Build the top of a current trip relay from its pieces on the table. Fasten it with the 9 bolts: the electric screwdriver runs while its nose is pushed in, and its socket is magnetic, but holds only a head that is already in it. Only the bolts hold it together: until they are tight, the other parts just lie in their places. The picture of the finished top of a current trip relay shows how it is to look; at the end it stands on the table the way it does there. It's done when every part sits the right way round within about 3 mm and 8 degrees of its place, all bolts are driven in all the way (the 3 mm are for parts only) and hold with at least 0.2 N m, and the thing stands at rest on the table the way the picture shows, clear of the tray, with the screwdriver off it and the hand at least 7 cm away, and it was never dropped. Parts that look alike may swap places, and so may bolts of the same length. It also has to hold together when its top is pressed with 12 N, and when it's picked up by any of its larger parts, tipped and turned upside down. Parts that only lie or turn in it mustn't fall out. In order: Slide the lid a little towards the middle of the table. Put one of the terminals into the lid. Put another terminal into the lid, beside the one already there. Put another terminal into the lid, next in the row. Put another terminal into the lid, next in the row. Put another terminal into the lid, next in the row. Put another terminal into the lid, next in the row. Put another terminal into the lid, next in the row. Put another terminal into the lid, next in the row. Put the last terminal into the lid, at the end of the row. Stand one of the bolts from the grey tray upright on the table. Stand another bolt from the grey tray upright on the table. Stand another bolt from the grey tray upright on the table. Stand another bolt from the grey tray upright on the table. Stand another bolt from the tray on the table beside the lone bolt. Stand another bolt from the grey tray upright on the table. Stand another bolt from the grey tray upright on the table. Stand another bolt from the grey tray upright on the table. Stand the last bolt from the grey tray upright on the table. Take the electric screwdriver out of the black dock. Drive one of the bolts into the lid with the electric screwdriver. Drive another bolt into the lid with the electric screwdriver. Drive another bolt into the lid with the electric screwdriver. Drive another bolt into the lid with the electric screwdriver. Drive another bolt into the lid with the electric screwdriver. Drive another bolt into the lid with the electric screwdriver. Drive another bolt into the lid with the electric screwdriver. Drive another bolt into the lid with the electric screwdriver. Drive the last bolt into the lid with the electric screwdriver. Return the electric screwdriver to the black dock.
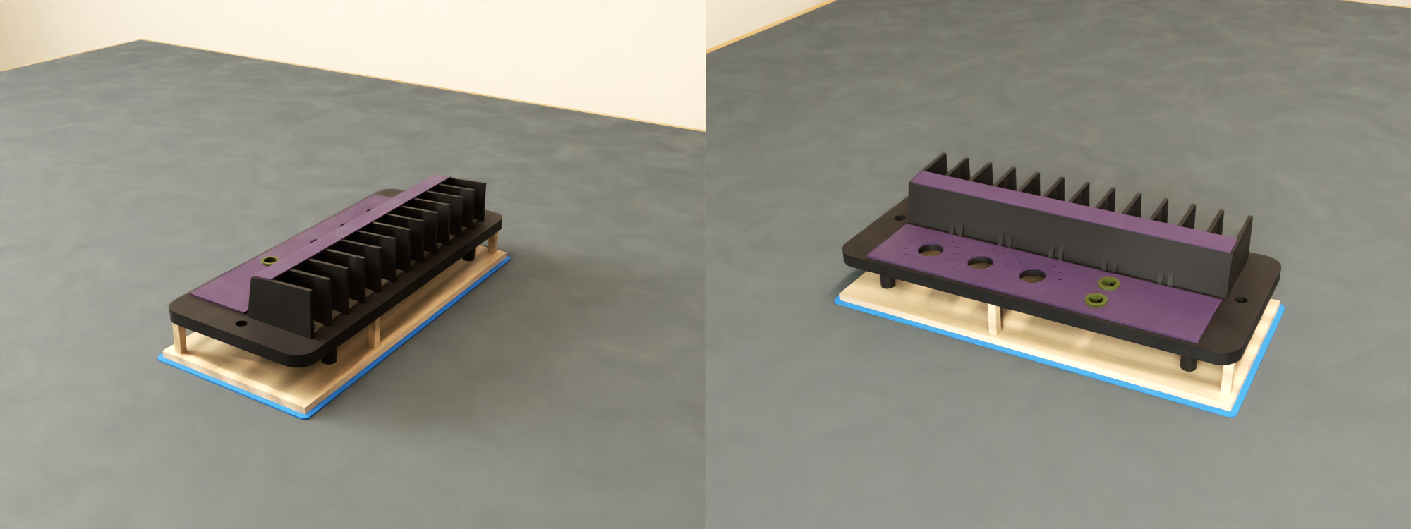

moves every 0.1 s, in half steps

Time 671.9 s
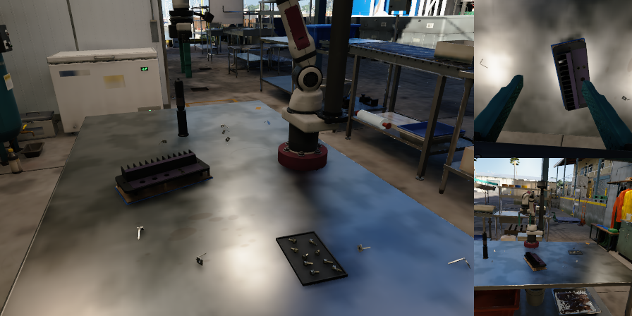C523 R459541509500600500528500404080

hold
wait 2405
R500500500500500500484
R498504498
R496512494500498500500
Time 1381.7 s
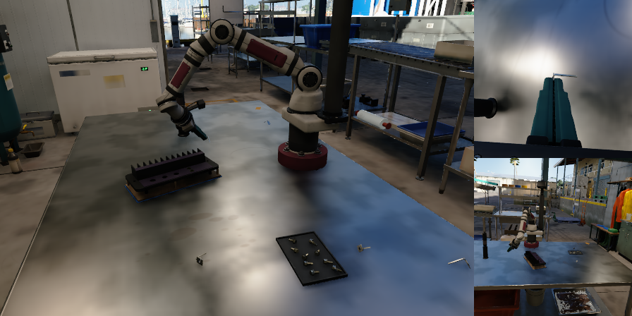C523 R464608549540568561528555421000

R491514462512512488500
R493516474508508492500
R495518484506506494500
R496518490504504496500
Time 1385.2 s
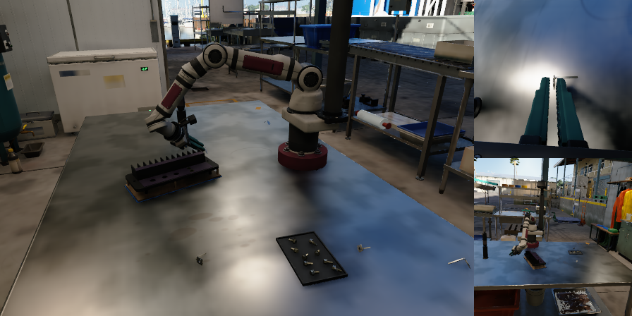C523 R462616543548560563527559424008

hold
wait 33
R496496496
R494490492500502500513
R492482488498506502500
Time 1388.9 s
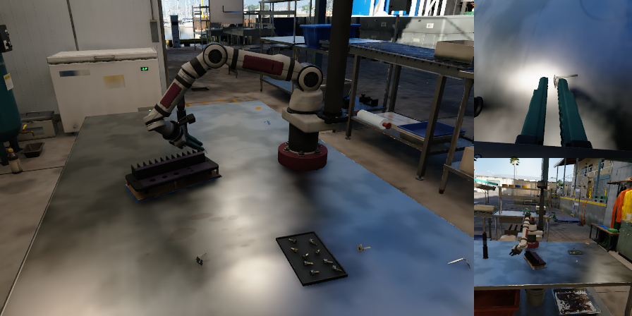C523 R462614542549561563526559423020

R492480488494512506500
R496486494490520510500
R500494500489528514500
R500498504487532517500
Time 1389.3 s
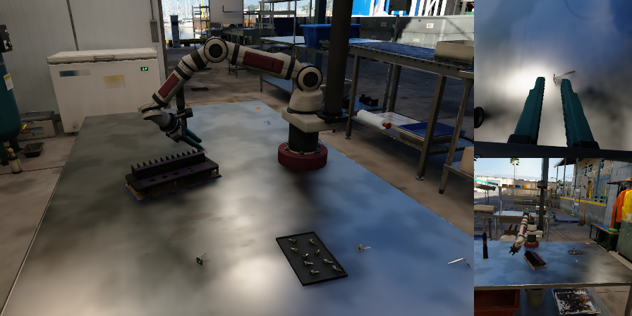C523 R461612541553569550508554416021

R500498504487534517500
R502498504487534515500
R502498504487532515500
R502500504487530517500
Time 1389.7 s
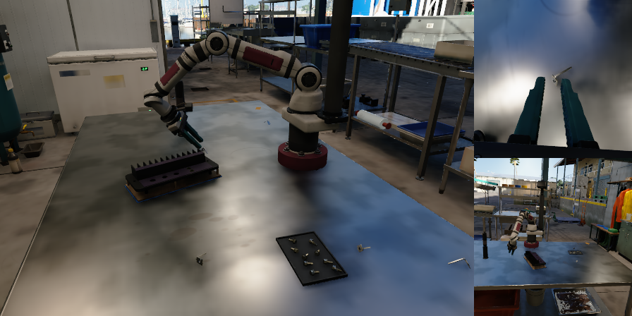C523 R461611542554579529481545413021

R502500504487532517500
R502498504487532515500
R502498504487532515500
R500500506487532517500
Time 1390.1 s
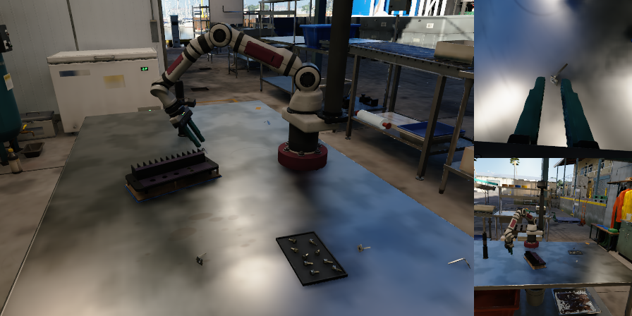C523 R461611544548587508455533417021

R500498506487532517500
R502498504487532517500
R502498504487532515500
R500498504487532515500
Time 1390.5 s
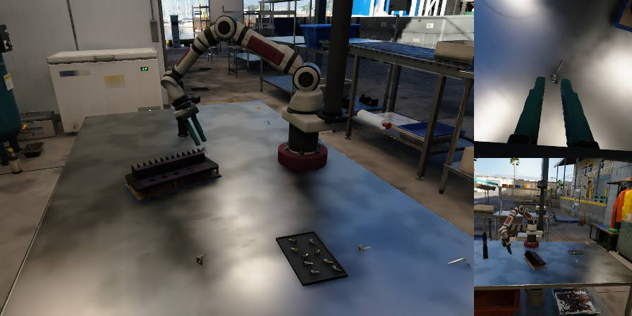C523 R462611545537592489433518428021

R500498504487532517500
R500500506487530517500
R500504506487528515500
R500510504490522510500
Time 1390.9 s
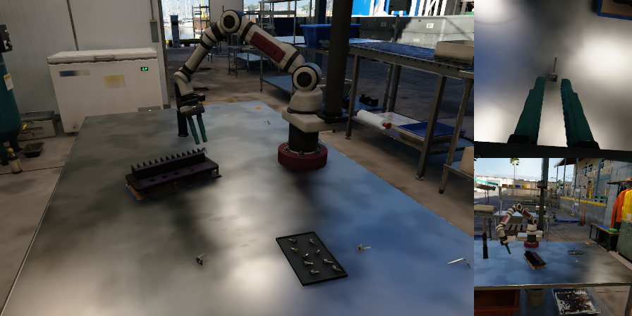C523 R462611546522594474418504443021

R500512502494516508500
R502514500496508504500
R502514500
R502512500
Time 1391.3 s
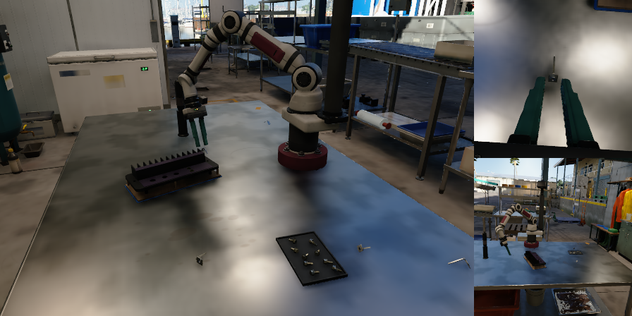C523 R462614546519594470415500447021

R500508502
hold
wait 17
R500502500
R500506500
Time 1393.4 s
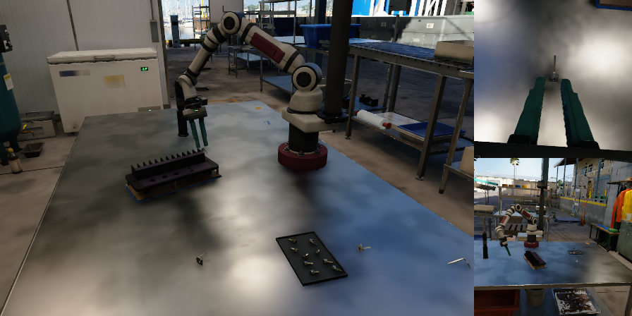C523 R462615547519594471415500447021

R500508500
R500510500
R498510500
R498508500
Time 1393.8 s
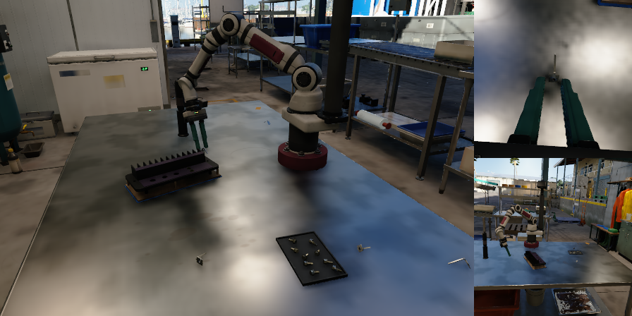C523 R462617547519594470415500447021

R500506500
R500504500
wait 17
R500500500500500500497
hold
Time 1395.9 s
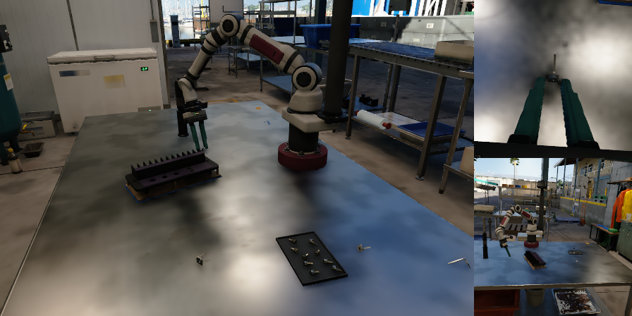C523 R462618547519594470415500447021

hold
R500500500500500500497
R500500500500500500497
hold
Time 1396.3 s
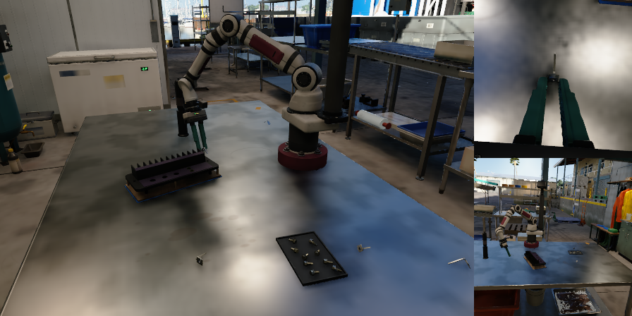C523 R462618547519594470415500447015

R500500500500500500497
hold
R500500498500500500497
hold
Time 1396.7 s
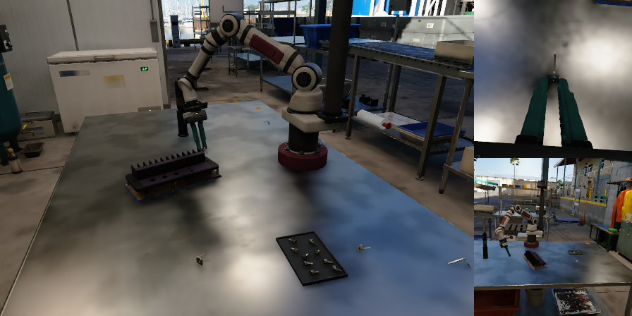C523 R462618546519594471415500447013

R500500500
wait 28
R500498500
R500494500
R498484498
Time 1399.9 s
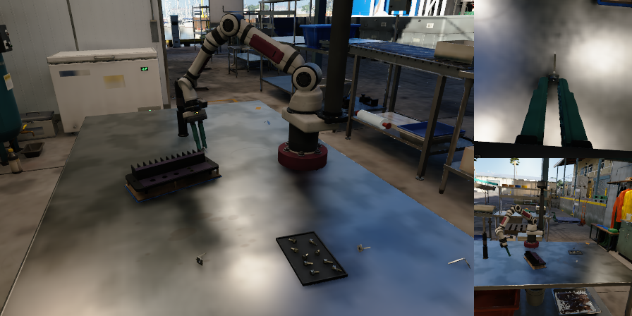C523 R462617546519594470415500447013

R498474494502500500500
R491468484504500500500
R483466467508498500500
R474466449512498502500
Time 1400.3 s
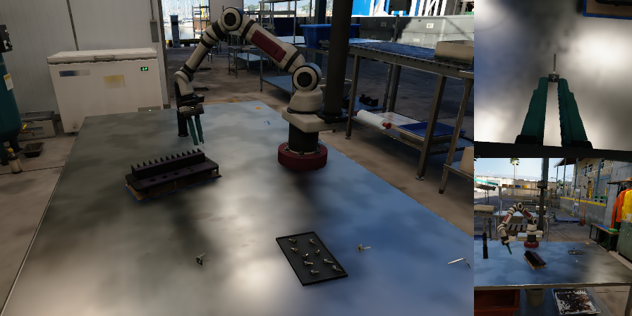C523 R459610541519595475416503446013

R468468437516498503500
R463468425516498505500
R461468417516498507500
R459466416516500509500
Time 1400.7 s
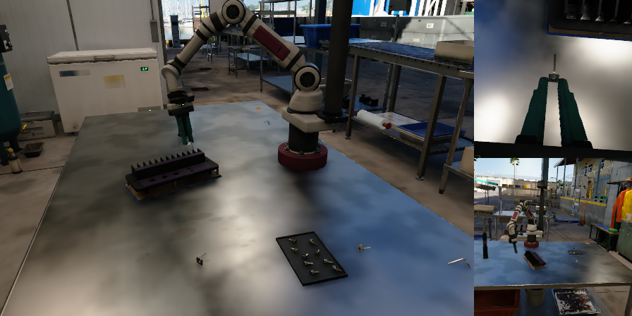C523 R452604527516598487416506446013

R457466416514500511500
R457466418513500514500
R461468419511500516500
R463474427509500516500
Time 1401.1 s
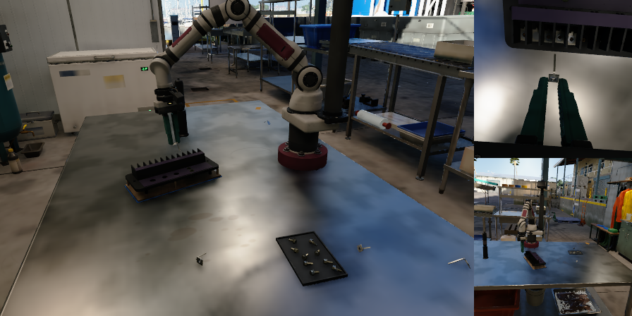C523 R444596509506600498416505447013

R466484437505500514500
R474500451502500510500
R489520470
R497528484500500504500
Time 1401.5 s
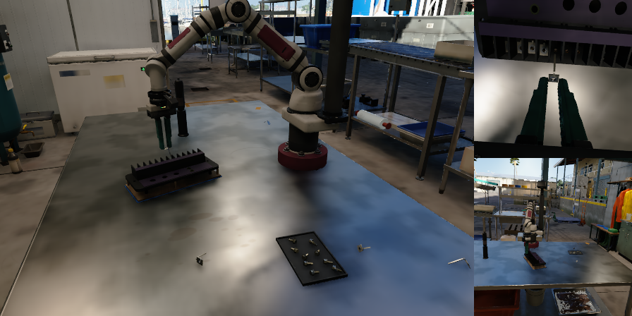C523 R439597498499600502415501447013

R500528494
R500522498
R500518498
R502514498
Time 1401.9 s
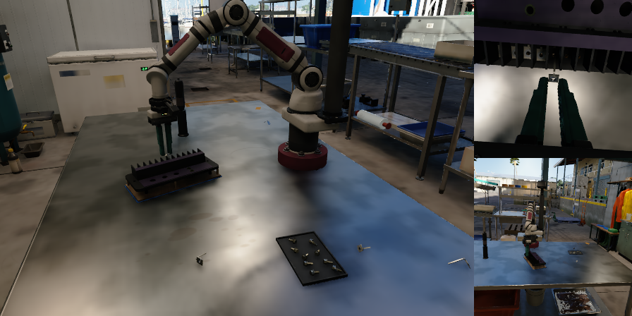C523 R439602498498600502415500447013

R502512498
R502508500
R500506500
hold
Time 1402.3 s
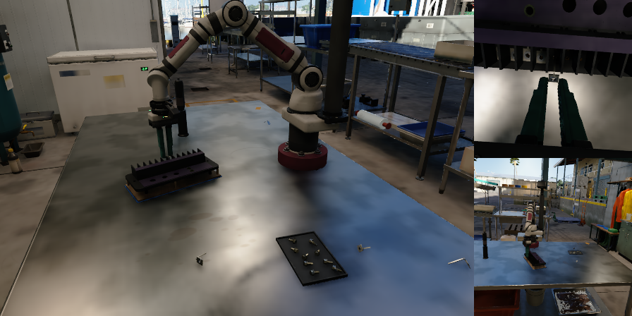C523 R439603497498600502415500447013

R500502498
hold
hold
R500502500
hold
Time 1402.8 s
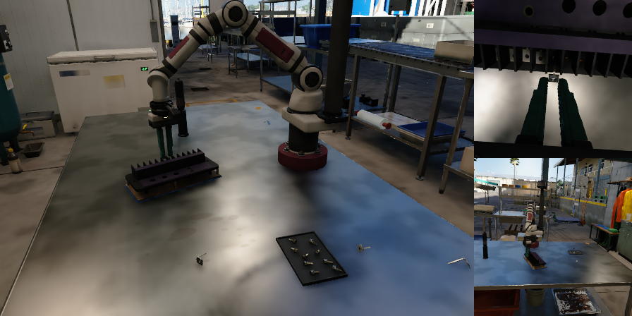C523 R439604497498600502415500447013

hold
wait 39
R502500498
R504500498
R506500496
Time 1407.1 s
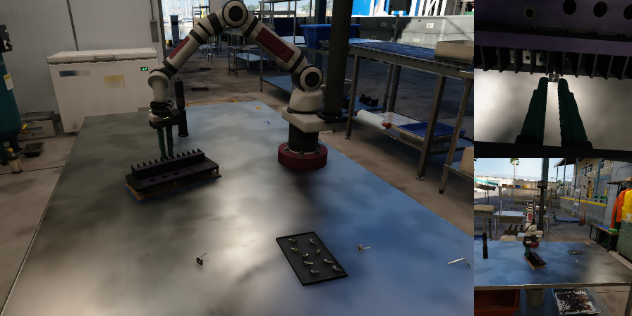C523 R439604497498600502415500447013

R506500494500502500500
R506502496
hold
R500500500
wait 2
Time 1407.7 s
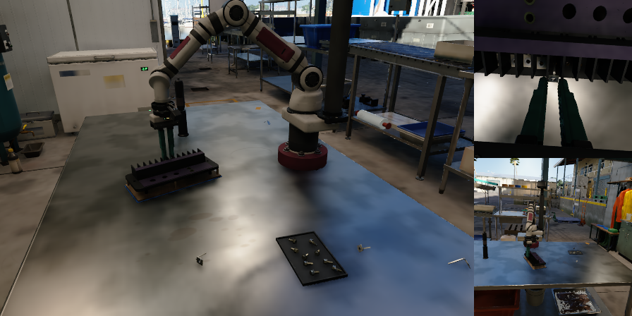C523 R440604496498600502415500447013

hold
hold
hold
hold
hold
hold
hold
hold
hold
hold
hold
hold
hold
hold
hold
hold
hold
hold
R498500500500498500500
hold
R500500500
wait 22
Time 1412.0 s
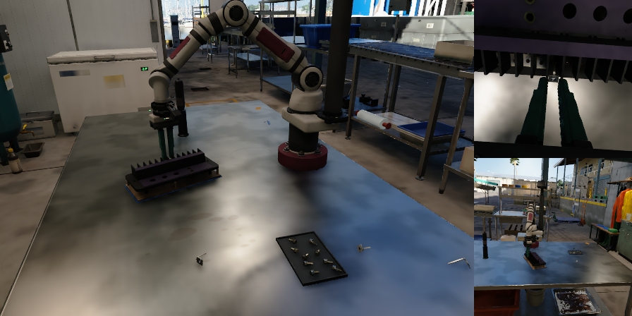C523 R440604496498600502415500447013

R498500500500498500500
hold
R500500500
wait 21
R500502500
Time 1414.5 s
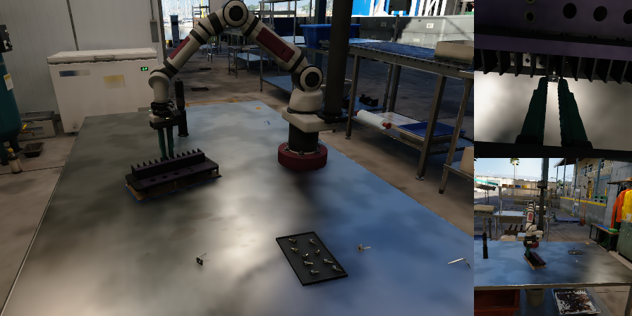C523 R440604496498600502416500446013

R500504500
hold
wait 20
R500500498
R500502498
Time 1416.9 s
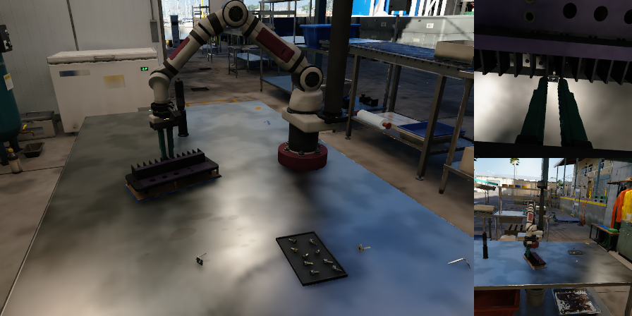C523 R440605496498600502416500446013

hold
R500504498
hold
R502504500
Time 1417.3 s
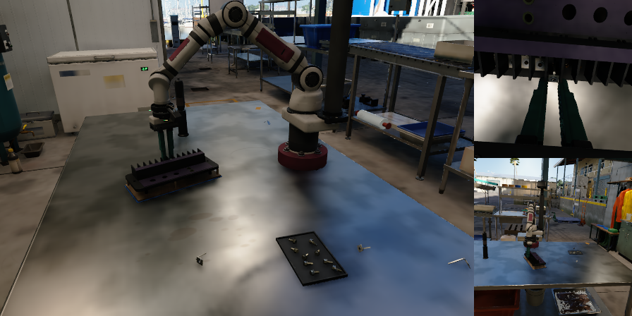C523 R440605496498600502416500446013

R502504500
hold
hold
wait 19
R502502498500500500506
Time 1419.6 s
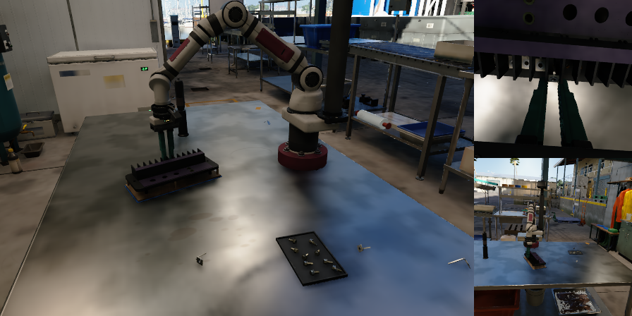C523 R440606496498600502416500446013

hold
hold
R500500500
R498500502
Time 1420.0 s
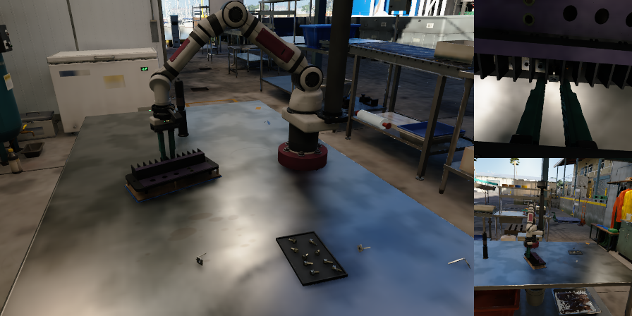C523 R440606495498600502416500446019

R498502504
R496504504498500498500
R496506504
R498506506
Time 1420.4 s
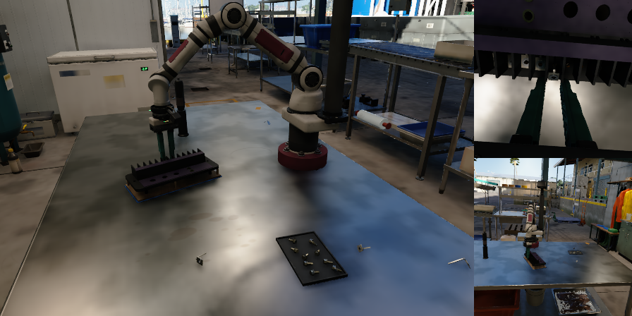C523 R440607496499600501416500446019

R496504504500498500500
R496504504
R496506506498500498500
R496506506
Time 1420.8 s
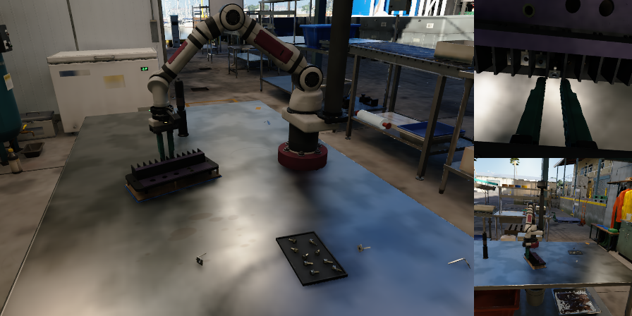C523 R439608497500600500416500445019

hold
hold
R500500500500500500497
hold
hold
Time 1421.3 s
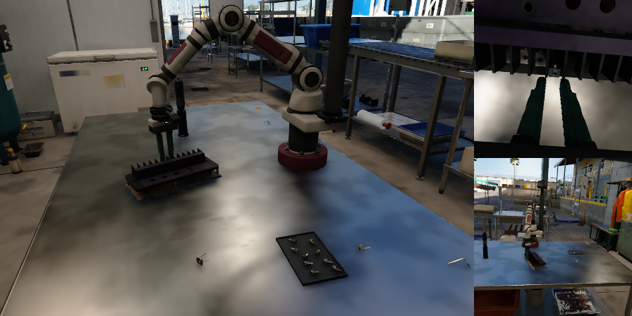C523 R439608498500600500416500445016

R500500500500500500497
R500500500500500500497
hold
R500500500500500500497
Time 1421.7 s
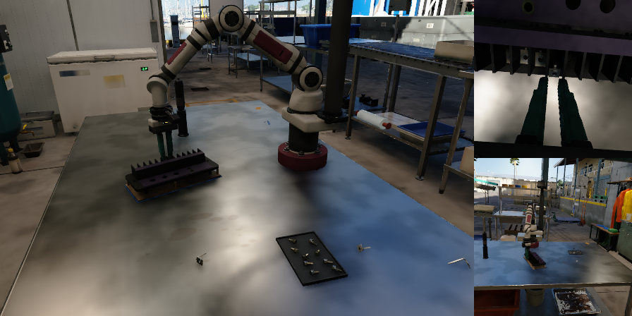C523 R439608498500600500416500445010

hold
R500500500500500500497
hold
hold
R502500498
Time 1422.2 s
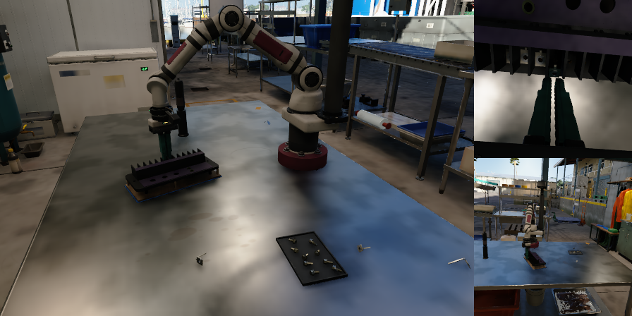C523 R439608498500600500416500445004

hold
R502500496
hold
R502500498
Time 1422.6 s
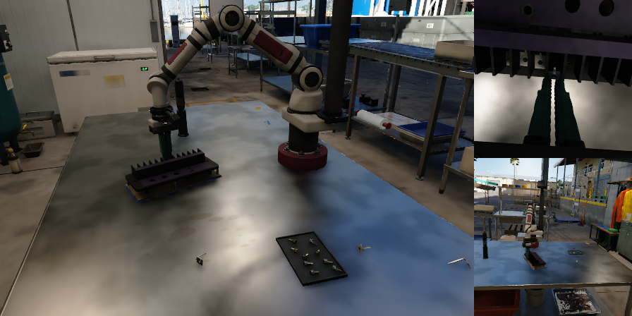C523 R439608497500600500416500445004

R502500498
R502500496
R502502496
R502502496
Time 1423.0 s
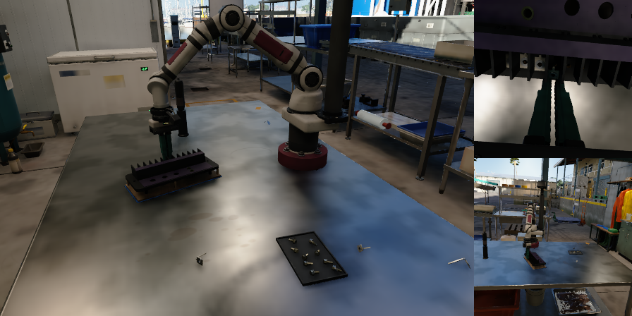C523 R440608496500600500416500445004

R502500496
R502500496
R502500496
hold
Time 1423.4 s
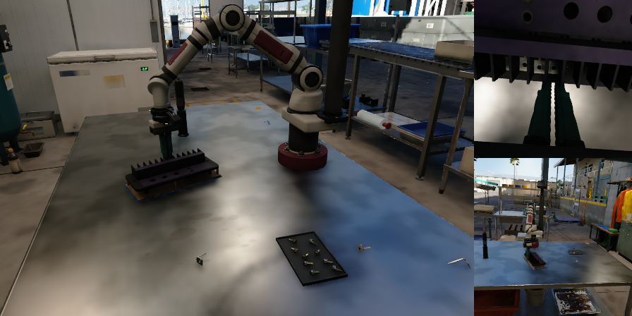C523 R440608496500600500416500445004

hold
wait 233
R500494502
R498488504
R494476506
